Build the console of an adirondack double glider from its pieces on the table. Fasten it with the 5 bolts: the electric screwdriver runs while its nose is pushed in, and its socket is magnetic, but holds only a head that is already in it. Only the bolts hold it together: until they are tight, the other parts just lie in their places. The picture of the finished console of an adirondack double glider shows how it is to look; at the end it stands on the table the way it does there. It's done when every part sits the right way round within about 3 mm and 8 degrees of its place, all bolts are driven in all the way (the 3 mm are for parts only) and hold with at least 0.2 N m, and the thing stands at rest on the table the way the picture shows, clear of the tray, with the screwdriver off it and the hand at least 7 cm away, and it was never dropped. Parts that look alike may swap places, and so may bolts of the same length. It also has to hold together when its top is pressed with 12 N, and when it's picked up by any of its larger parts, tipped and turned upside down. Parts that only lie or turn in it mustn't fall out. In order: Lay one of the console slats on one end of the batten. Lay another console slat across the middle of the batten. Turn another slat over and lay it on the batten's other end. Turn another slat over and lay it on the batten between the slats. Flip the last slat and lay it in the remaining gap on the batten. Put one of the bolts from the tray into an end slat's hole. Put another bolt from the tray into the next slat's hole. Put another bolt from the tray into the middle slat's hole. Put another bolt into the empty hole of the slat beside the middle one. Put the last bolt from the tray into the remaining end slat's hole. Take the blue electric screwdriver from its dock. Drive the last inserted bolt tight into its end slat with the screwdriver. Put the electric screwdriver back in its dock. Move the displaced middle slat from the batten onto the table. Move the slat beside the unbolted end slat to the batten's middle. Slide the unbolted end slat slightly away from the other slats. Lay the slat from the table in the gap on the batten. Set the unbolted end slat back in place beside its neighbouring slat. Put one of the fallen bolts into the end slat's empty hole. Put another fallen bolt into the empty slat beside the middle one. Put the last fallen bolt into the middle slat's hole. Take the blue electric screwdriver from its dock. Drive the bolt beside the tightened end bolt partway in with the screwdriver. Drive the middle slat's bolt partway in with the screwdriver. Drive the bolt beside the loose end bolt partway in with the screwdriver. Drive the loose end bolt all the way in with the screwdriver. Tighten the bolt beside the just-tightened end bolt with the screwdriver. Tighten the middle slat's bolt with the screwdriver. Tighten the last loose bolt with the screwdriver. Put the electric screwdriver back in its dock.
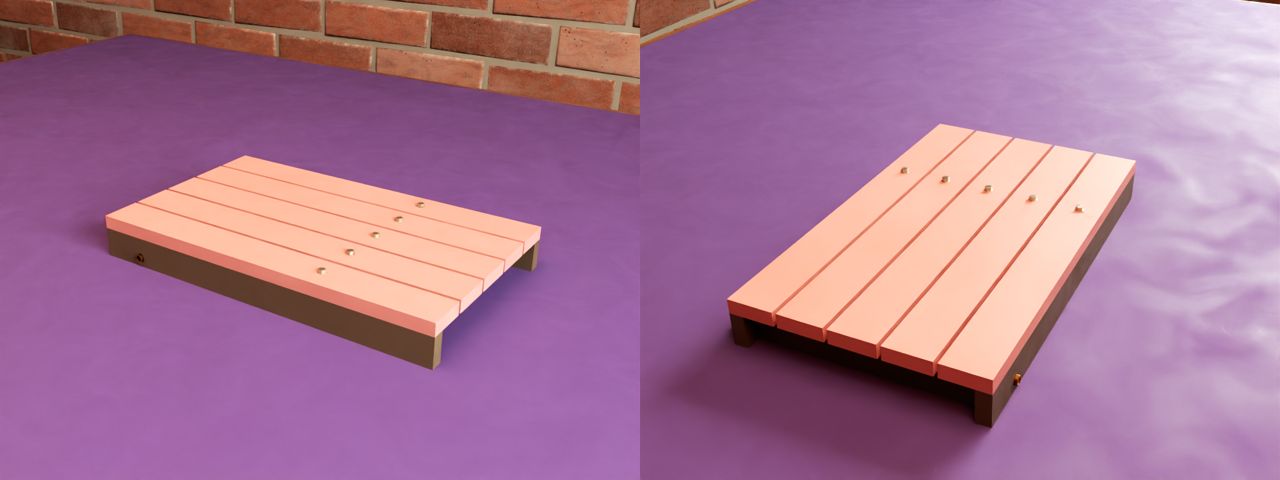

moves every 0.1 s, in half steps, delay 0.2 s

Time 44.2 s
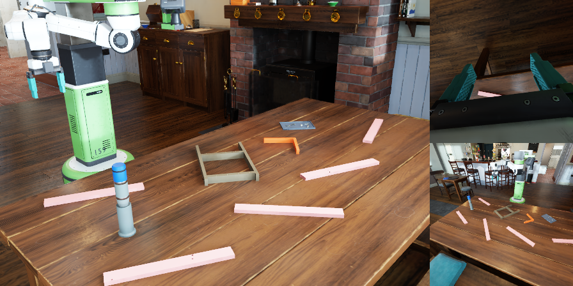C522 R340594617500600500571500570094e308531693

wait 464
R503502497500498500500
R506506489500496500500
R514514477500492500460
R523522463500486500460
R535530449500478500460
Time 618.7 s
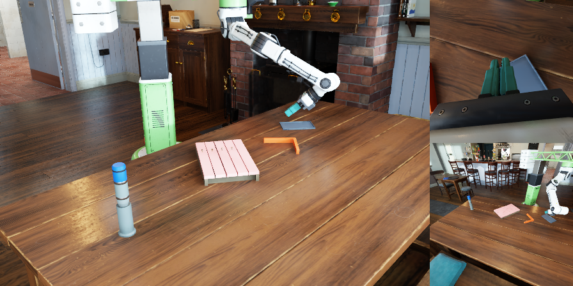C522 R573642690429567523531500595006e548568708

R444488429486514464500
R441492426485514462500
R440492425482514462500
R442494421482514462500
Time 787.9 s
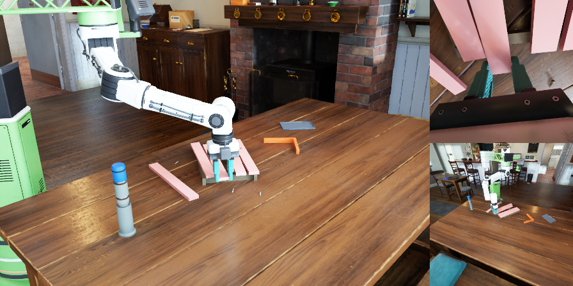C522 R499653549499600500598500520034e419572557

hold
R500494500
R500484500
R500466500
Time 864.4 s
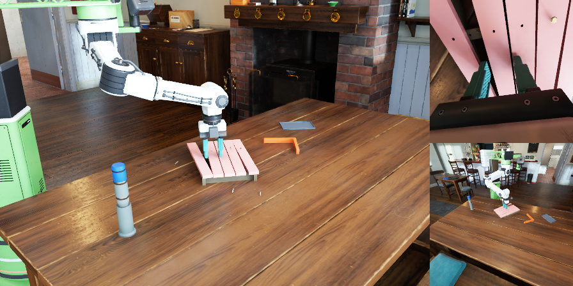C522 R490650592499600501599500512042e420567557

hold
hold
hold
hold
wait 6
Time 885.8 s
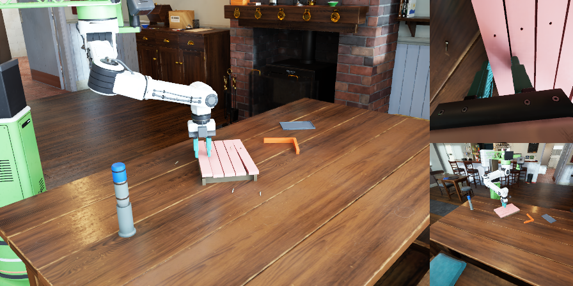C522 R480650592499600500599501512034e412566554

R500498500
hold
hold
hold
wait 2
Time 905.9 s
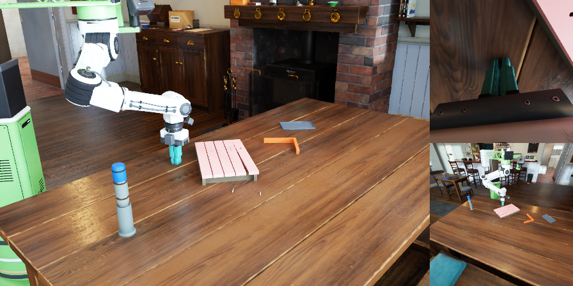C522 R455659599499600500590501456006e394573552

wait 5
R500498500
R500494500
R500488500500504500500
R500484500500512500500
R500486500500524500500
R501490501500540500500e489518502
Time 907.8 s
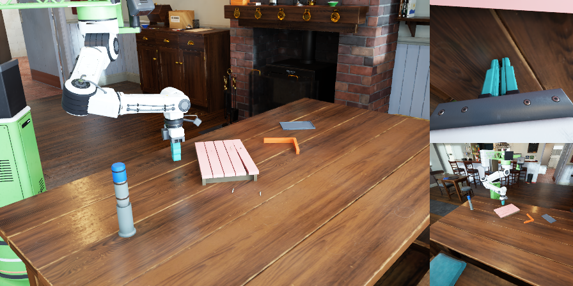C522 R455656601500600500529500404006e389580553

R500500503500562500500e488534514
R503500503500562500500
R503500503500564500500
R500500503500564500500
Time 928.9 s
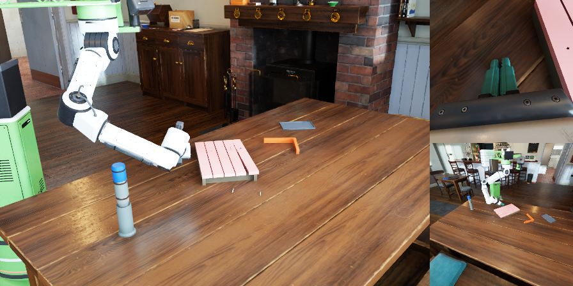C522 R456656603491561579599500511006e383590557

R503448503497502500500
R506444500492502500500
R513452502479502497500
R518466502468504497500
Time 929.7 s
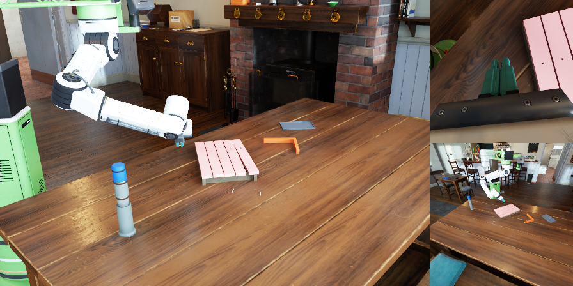C522 R460640604495578562600500508006e384573552

R534502505438506500500
R532502506438506500500
R535502506438508500500
R535502506439508501500
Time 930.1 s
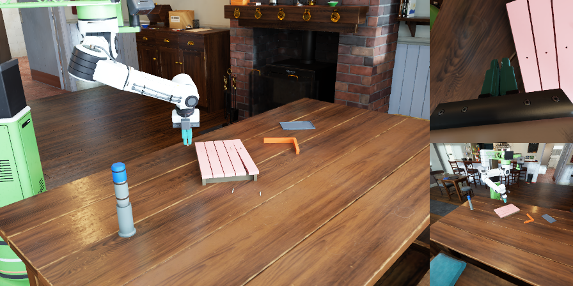C522 R467641605498598521600501502006e404552551

R534502505439508501500
R530504503442508501500e633494582
R525508501450506502500
R518510502462506502500
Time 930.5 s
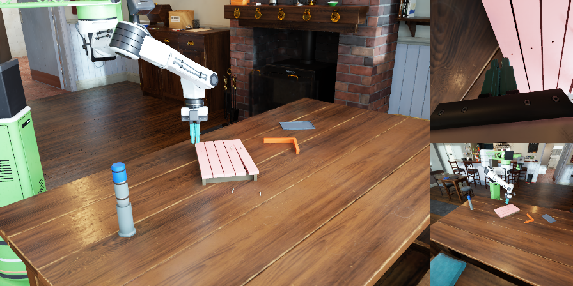C522 R474642606499597477600501497006e434540564

R510510502476504503500
R504508502489502502500
R500506500496500501500
hold
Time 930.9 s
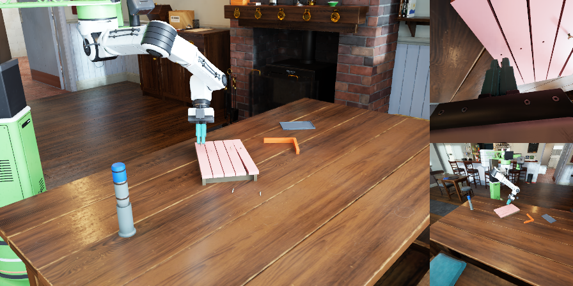C522 R479643607497587450600500493006e452542577

R500500500
hold
hold
hold
hold
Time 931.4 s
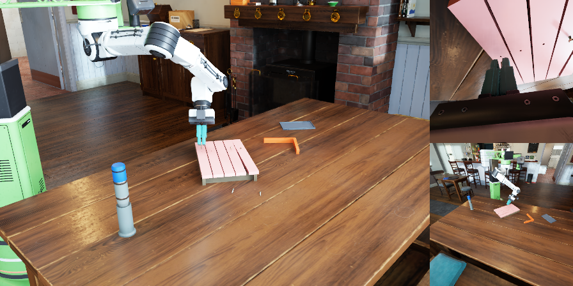C522 R479644607496586448600500493006e453543579

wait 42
R499504501
R499508501
R501510501
R501508501
R499508501
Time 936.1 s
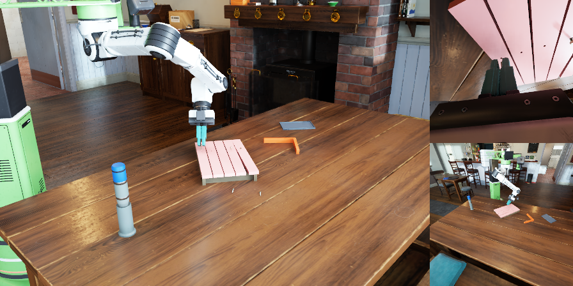C522 R479645607496586448600500493006e453544579

R500506500
R500504497
hold
hold
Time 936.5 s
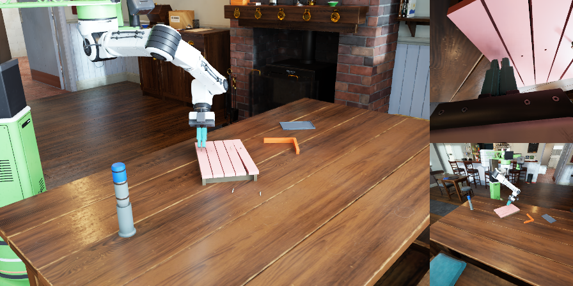C522 R479647607496586448600500493006e454545579

R501500501
hold
R500500503
hold
R497498503
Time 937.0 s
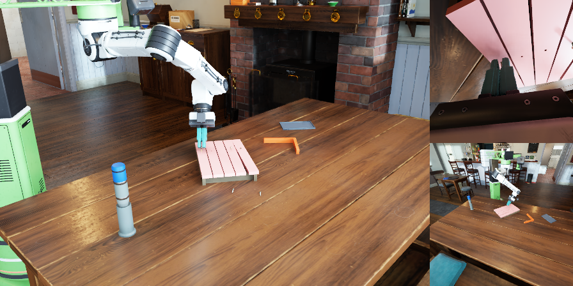C522 R479647607496586448600501493006e454546579

hold
R499500499
hold
R502500496
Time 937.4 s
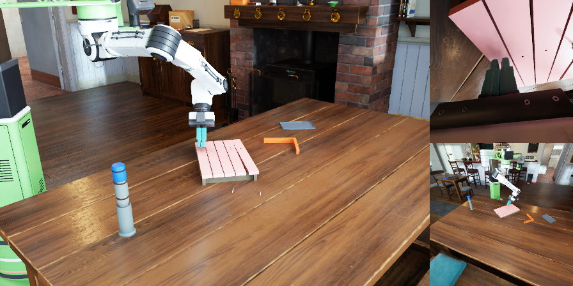C522 R479647607496586448600500493006e454545579

R501502499
R500504500
hold
hold
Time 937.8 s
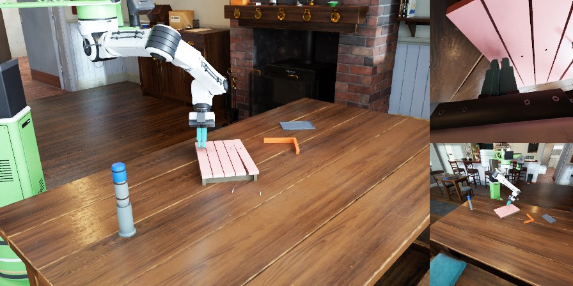C522 R479647607496586448600500493006e454545579

hold
R500500500
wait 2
R500500500500500500514
R500500500500500500507
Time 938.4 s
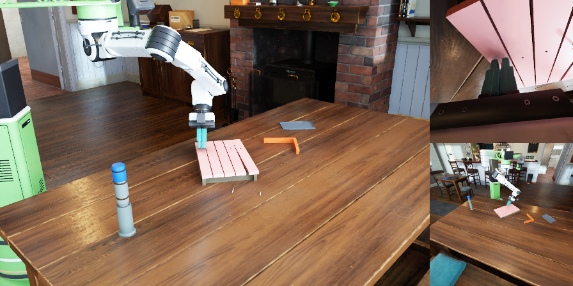C522 R479648607496586448600500493006e454546579

hold
R499498501
hold
hold
hold
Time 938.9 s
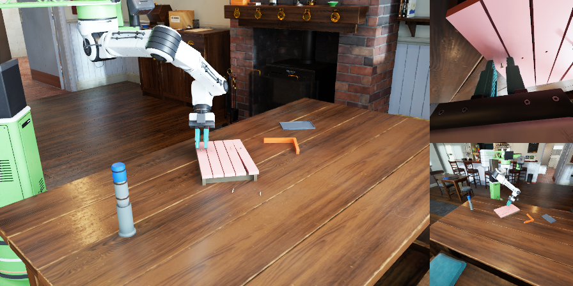C522 R479648607496586448600500493020e454546579

hold
hold
hold
hold
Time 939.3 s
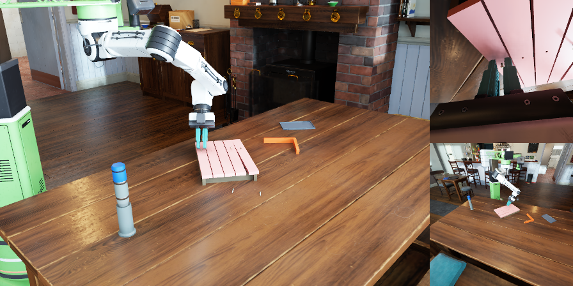C522 R479648607496586448600500493013e454546579

hold
hold
hold
hold
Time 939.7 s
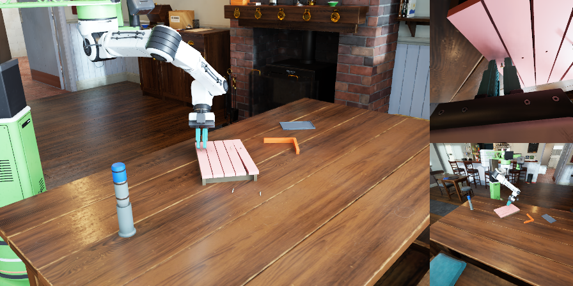C522 R479648607496586448600500493013e454546579

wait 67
R500498500
R500492500
R500484497500504500500
R502476493500510500500
R503474489503520500505
R505474482506532497500
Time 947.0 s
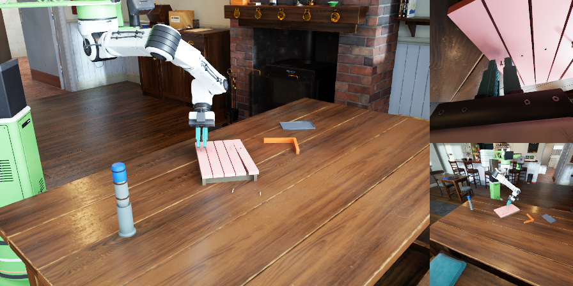C522 R479646607496586448600500492013e454545579

R508476474507544496500
R509482465509552498500
R510488464509556498500
R512492465509558495500
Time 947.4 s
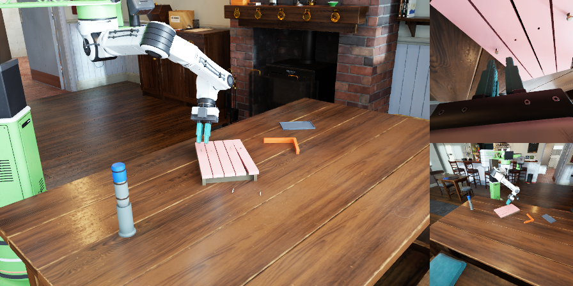C522 R480641603486587453595500470018e450542575

R513492467507560493500
R513492464507560493500
R513494464506558492500
R516494464505558490500
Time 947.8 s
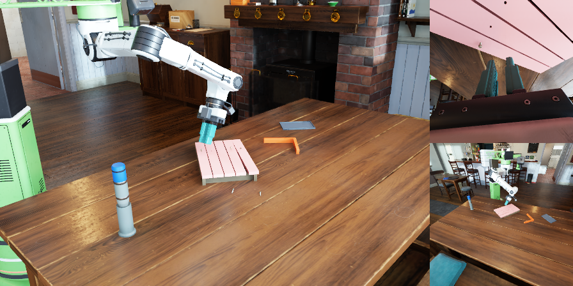C522 R483639596472591469574500433018e444545570

R516492467505558490500
R516494464503558492500
R516496461502560490500
R518496463502560490500
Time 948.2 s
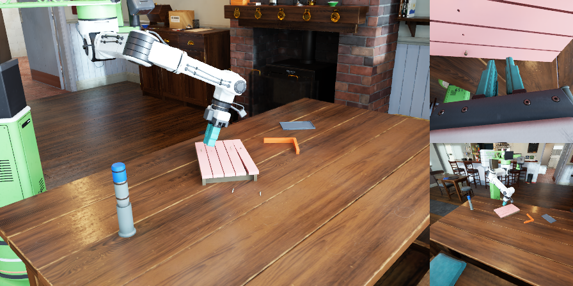C522 R486637588467594486539500408018e438547565

R518496463502558490500
R519500464499558490500
R518502463496558490500
R519502461496558490500
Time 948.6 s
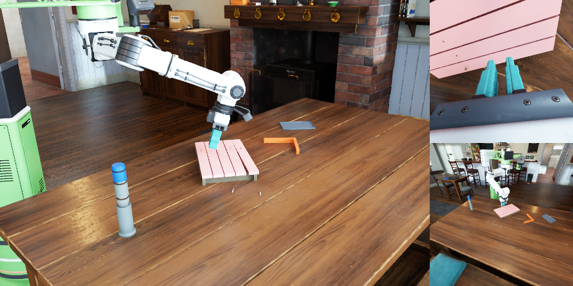C522 R490636580471596502495501400018e432550562

R522502459496558490500
R523504460495560491500
R522506459495560491500
R522506459493558493500
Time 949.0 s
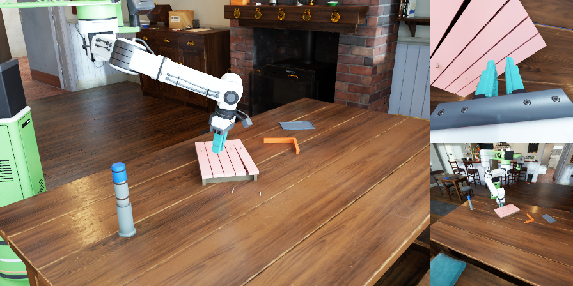C522 R495637572481598510453500412018e428552560

R521508457492558494500
R522510459490558492500
R518510457490558495500
R518510457490558495500
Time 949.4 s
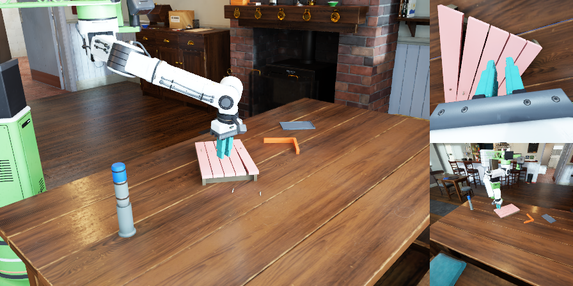C522 R500638563491599512420500441018e427554559

R519512459489558497500
R518512460490558498500
R516516461492554500500
R512524465492546500500
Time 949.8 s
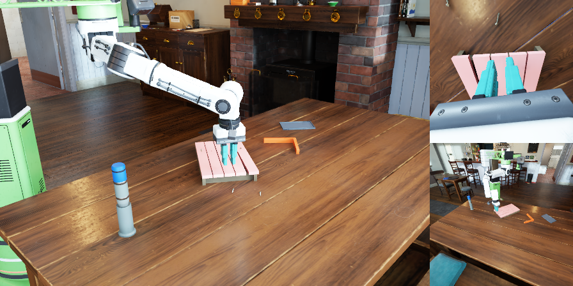C522 R504641554498600507402500480018e428555559

R510532475493534498500
R505534485494522500500
R502534490497512500500
R502526496
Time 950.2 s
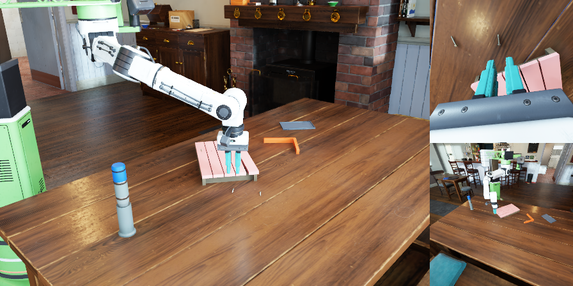C522 R507646547500600502401500514018e431558561

R500516497
hold
R500502500
hold
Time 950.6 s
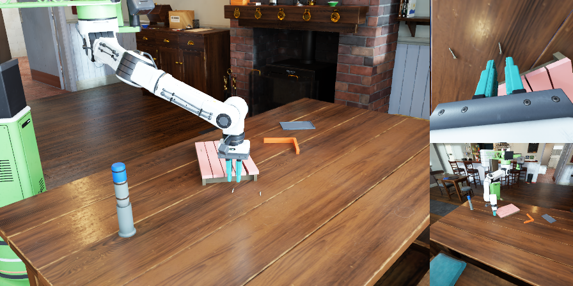C522 R507652545500600501402500520018e432562562

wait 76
R500500500500500500492
R497500497
R496504493
R494508487
R494514484
